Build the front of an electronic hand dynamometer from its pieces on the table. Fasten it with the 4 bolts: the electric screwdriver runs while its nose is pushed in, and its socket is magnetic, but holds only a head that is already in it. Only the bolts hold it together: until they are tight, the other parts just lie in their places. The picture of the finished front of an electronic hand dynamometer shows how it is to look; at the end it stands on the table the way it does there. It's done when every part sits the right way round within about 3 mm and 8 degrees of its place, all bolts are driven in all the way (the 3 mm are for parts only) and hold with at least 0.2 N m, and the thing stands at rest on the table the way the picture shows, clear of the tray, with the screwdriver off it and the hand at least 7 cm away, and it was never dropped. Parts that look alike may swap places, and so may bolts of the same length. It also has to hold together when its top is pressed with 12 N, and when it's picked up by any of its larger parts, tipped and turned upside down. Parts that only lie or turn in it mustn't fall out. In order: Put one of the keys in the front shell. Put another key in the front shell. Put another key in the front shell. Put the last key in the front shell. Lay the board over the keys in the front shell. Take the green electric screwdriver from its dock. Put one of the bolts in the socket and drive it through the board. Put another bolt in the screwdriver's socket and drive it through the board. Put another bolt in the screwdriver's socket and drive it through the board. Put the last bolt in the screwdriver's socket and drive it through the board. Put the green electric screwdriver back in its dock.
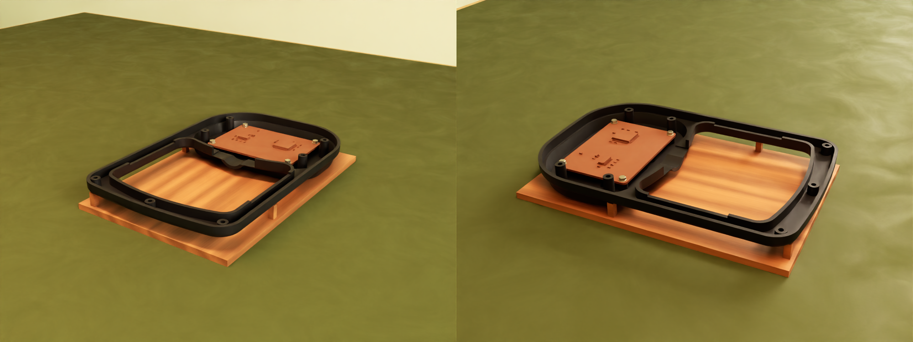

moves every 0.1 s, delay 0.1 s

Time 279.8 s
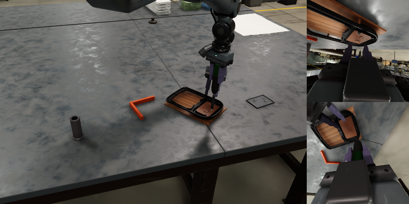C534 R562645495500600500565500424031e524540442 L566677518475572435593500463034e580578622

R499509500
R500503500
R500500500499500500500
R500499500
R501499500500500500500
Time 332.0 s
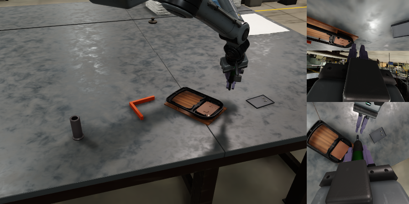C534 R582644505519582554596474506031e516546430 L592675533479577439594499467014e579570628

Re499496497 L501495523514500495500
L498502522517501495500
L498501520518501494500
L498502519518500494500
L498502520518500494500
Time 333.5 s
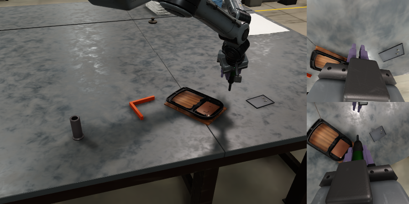C534 R581643504519582554596474506031e516545430 L591674558500600500594500467014e585566621

B497497507
B489491522
B480484539
B474478552
B471475559
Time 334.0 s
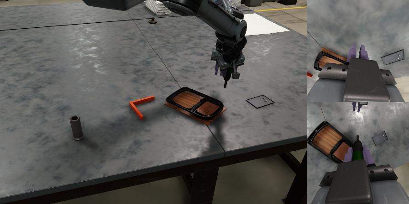C534 R575643514513582555595474516031e518545433 L579674569500600500597500477014e566566631

B472475558
B476480548
B483486533
B493494515
hold
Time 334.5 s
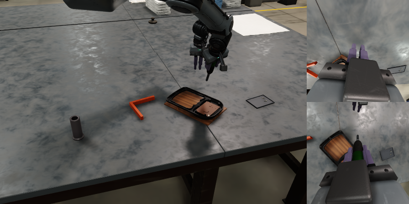C534 R563643527504582557592474531031e520545438 L558674582500600500600500492014e537566641

hold
hold
hold
hold
hold
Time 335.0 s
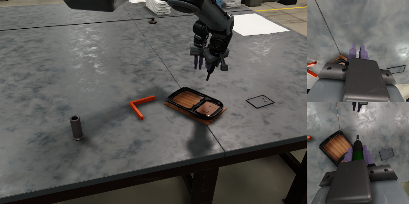C534 R564643527505582557592474530031e520545438 L560674581500600500600500492014e538566641

hold
hold
hold
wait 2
R500499500500501500500
R500499499499504501500
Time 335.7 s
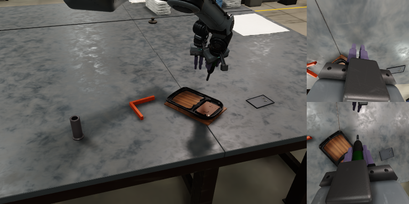C534 R564643527505582557592474530031e520545438 L560674581500600500600500492014e538566641

R501498499498508503500
R501498499496512504500
R502499499495515505500
R502499499495516506500
R501499498495517506500
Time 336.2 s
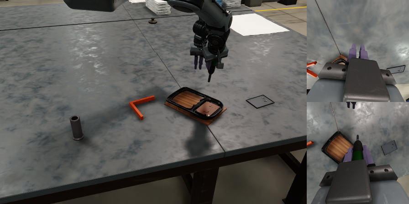C534 R565643526510586549598482512031e520545439 L560674581500600500600500492014e538566641

R500498498495517505500
R500499498495516505500
R501499498495516506500e504496510
R501499498495517506500
R501498498494517505500
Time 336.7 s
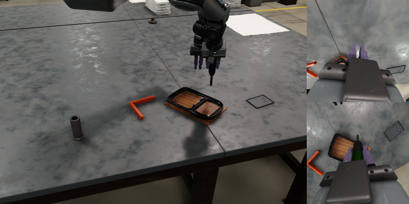C534 R565643525514592537598493481031e522544443 L560674581500600500600500492014e538565641

R499499498494516506500
R500498498495516506500
R500498498495516505500
R500498498495517505500
R499499498495517506500e504498515
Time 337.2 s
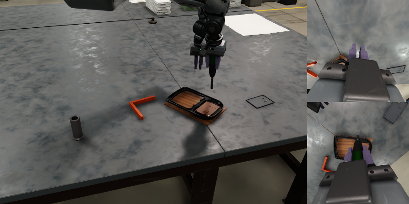C534 R565642524513597522587499452031e524544450 L560674581500600500600500492014e538565641

R499498498495516506500
R500498498494516505500
R500498498494517505500
R499498499495516505500
R499498499495516505500
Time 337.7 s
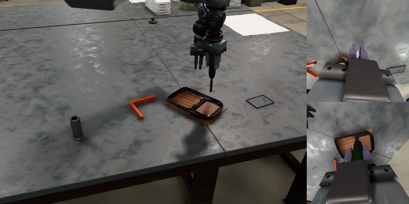C534 R564642523508599509567501426031e526544459 L560674581500600500600500492014e538565641

R499501499495516505500
R499505499496514505500
R499510499497510504500
R500514499498505502500
R500513500499502500500
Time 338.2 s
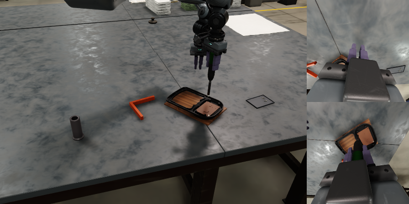C534 R564645522500600500547500412031e527548466 L560674581500600500600500492014e538565641

R500506500
R500500500
hold
hold
hold
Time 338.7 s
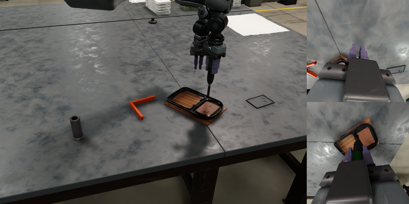C534 R564648522500600500546500411031e527549467 L560674581500600500600500492014e538565641

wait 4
R501501500
R501504501
R501505501
R501505501
R501503500
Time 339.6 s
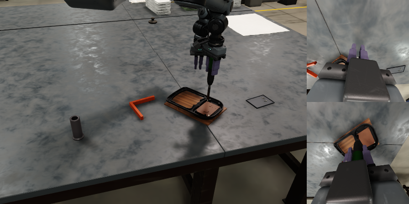C534 R564650523500600500546500411031e526551468 L560674581500600500600500492014e538565641

R501502500
R501501500
R500501500
R499501499
hold
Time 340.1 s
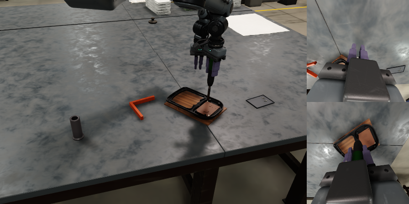C534 R564651523500600500546500411031e526551468 L560674581500600500600500492014e538565641

hold
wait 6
R499500499
hold
R499500499
R499500499
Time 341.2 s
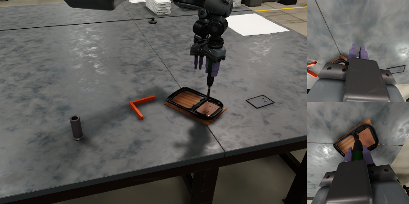C534 R564651522500600500546500411031e526552467 L560674581500600500600500492014e538565641

R499499498
R499499499
hold
R500499500
R501499500
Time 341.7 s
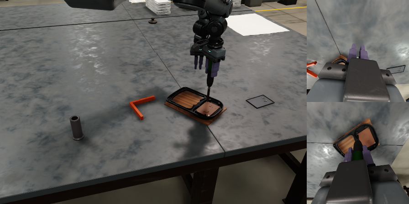C534 R564651522501600500546500411031e526552467 L560674581500600500600500492014e538565641

R502500501
hold
hold
hold
hold
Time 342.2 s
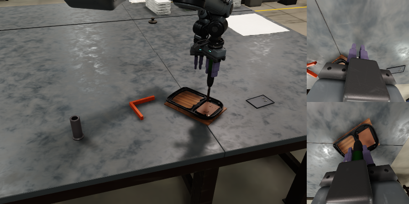C534 R564652522500600500546500411031e526552468 L560674581500600500600500492014e538565641

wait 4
R501499500
hold
hold
R500501500
R500502500
R499502500
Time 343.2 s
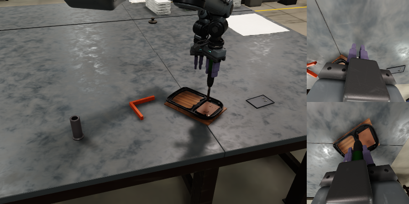C534 R564652522500600500546500411031e526552468 L560674581500600500600500492014e538565641

R499502499
R500503499
R499504499
R499504499
R499504499
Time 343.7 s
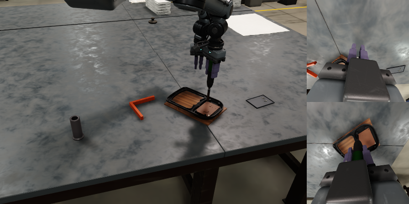C534 R564653522500600500546500411031e526553467 L560674581500600500600500492014e538565641

R499504499
hold
hold
R499504499
hold
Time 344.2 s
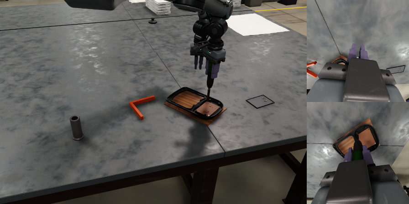C534 R564653522500600500546500411031e526553468 L560674581500600500600500492014e538565641

hold
hold
hold
hold
hold
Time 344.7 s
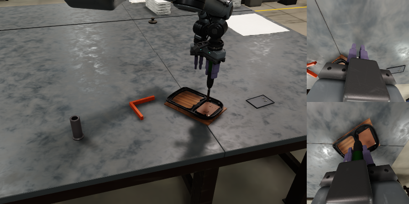C534 R564653522500600500546500411031e526553468 L560674581500600500600500492014e538565641

R499504499
hold
hold
hold
hold
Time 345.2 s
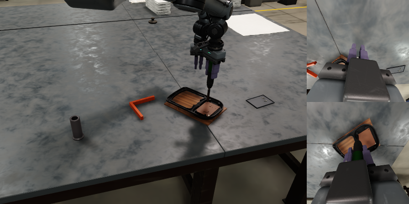C534 R564654522500600500546500411031e526553468 L560674581500600500600500492014e538565641

hold
R499504499
hold
hold
hold
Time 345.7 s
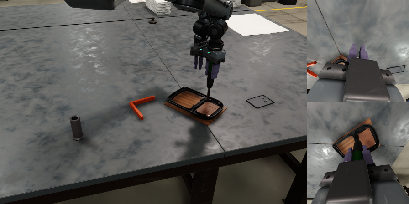C534 R564654522500600500546500411031e526553468 L560674581500600500600500492014e538565641

hold
R499504499
hold
hold
hold
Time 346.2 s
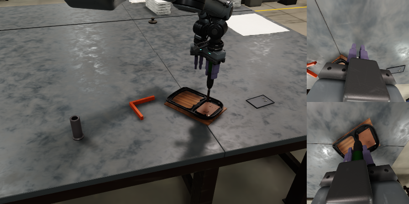C534 R564654522500600500546500411031e526553468 L560674581500600500600500492014e538565641

hold
hold
R498504499
hold
hold
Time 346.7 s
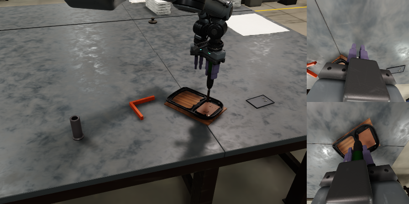C534 R564654522501600500546500411031e526553467 L560674581500600500600500492014e538565641

hold
hold
hold
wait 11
R499503499
R499500499
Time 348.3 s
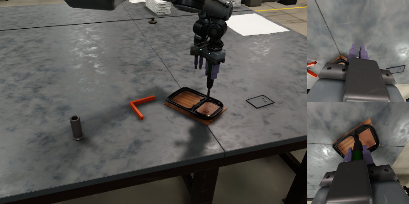C534 R564654522500600500546500411031e526553467 L560674581500600500600500492014e538565641

R500498498500500501500
R502499494504500503500
R504500490507500504500
R505501487509500505500
R506501487509500506500
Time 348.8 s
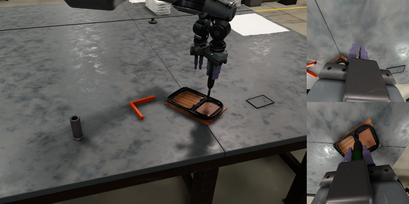C534 R565653519496600509546509412031e525554460 L560674581500600500600500492014e538565641

R507502487509500506500
R507503487509500506500
R507503486510500506500
R506504486509500506500
R506505487509500506500
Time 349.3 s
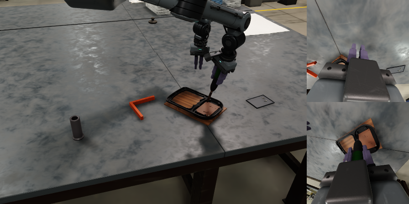C534 R569655512485595529544533416031e523558454 L560674581500600500600500492014e538565641

R505505487509500505500
R505504489507500504500
R504502491505500504500
R503498495
R502495497
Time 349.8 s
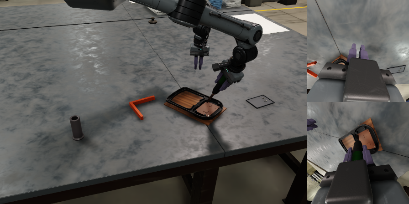C534 R571657506477588543540548422031e523560457 L560674581500600500600500492014e538565641

R502495499
R501498499
hold
hold
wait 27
R501494500
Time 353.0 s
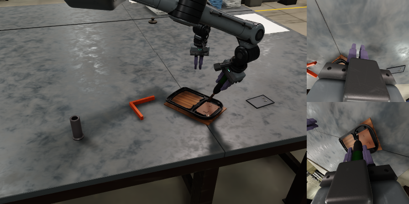C534 R572656506478588542541548422031e523560456 L560674581500600500600500492014e538565641

R501488500
R499484502497500499500
R496481507493500496500
R493480513490499494500e502482489
R492481516487500493500
